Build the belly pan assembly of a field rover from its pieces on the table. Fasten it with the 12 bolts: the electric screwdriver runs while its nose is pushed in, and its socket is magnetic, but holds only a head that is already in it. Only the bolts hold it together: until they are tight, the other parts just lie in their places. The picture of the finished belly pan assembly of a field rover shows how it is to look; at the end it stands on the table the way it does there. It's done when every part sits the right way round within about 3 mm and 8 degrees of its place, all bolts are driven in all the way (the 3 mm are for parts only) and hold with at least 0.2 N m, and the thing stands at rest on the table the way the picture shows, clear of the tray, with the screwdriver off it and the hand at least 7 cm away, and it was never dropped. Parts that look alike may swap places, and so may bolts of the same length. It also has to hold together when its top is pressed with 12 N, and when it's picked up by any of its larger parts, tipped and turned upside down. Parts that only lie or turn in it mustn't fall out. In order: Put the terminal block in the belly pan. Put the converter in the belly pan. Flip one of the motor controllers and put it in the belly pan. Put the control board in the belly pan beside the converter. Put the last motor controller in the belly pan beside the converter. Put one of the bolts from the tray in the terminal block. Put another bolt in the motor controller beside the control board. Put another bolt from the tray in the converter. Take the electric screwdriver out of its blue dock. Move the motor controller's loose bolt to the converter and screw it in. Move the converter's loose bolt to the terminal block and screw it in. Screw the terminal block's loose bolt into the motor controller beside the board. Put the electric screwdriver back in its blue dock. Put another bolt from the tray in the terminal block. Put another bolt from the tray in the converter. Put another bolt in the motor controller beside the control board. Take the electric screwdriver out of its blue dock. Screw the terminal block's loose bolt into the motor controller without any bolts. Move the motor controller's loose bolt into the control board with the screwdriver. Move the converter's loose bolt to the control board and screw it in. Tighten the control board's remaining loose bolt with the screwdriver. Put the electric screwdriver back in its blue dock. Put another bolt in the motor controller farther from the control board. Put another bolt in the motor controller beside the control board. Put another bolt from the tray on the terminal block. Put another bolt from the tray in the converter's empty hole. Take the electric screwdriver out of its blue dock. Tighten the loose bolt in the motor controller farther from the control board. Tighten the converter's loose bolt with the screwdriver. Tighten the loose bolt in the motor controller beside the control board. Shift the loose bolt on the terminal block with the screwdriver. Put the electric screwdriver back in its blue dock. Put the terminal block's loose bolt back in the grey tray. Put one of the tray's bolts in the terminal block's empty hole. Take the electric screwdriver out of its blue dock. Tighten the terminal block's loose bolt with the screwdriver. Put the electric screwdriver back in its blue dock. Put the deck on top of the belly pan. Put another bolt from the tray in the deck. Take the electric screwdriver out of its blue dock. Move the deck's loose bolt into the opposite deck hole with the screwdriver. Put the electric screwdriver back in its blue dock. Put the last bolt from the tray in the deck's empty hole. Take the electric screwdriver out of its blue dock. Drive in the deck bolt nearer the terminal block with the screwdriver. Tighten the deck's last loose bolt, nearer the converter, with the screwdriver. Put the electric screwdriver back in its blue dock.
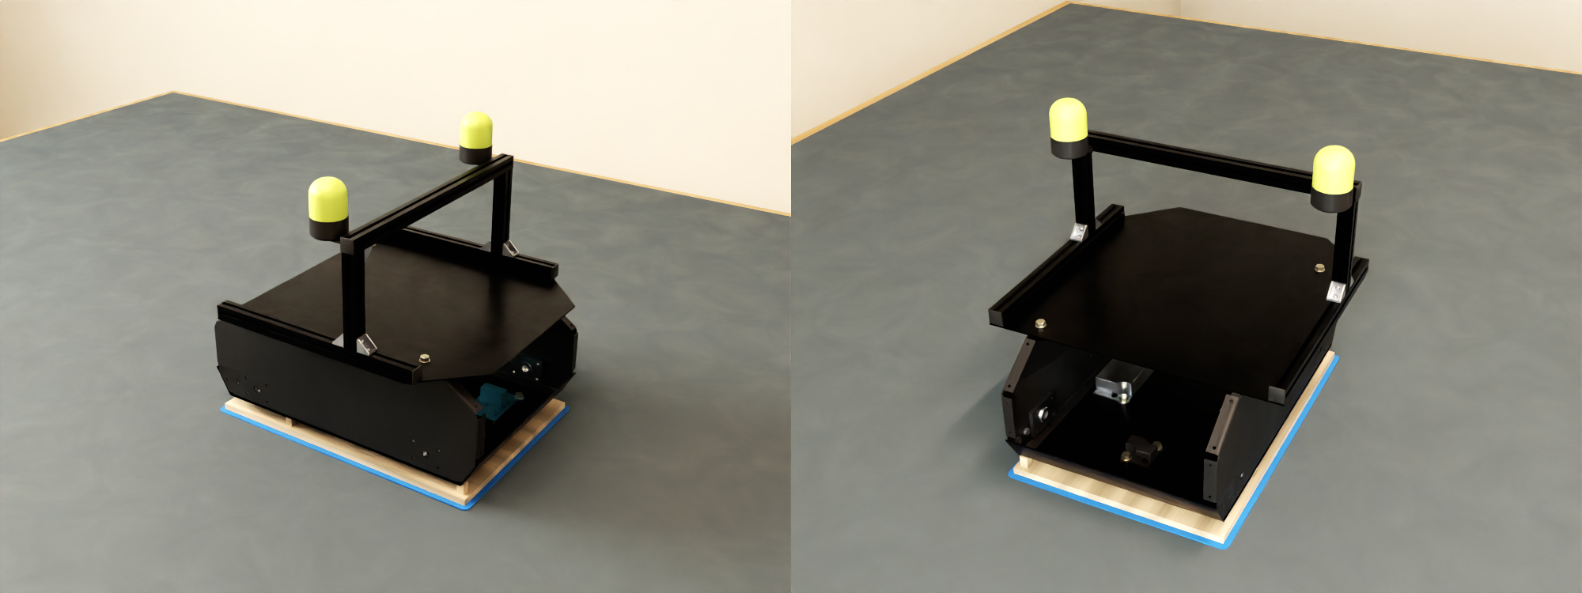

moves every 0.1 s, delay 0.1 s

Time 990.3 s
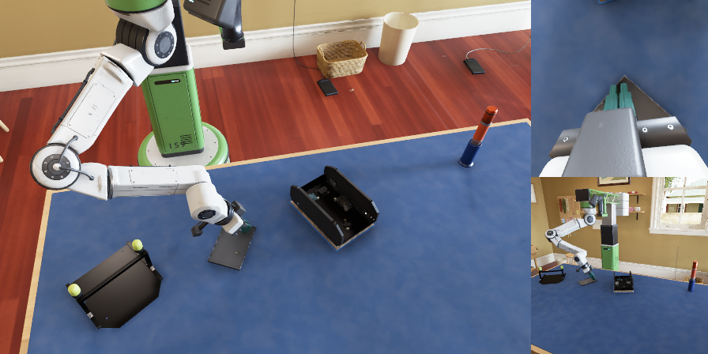C548 R490760431541587528556500417006e389671409

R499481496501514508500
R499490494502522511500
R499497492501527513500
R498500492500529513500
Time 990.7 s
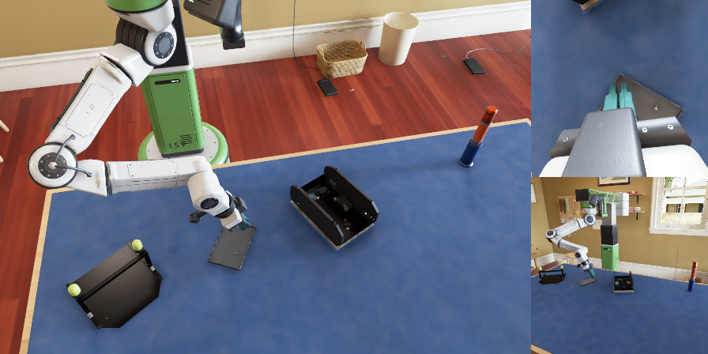C548 R489755429536591520533508406007e387672410

R497501492500531512500
R496501492499531510500
R496501492498531509500e506522511
R496501492497531509500
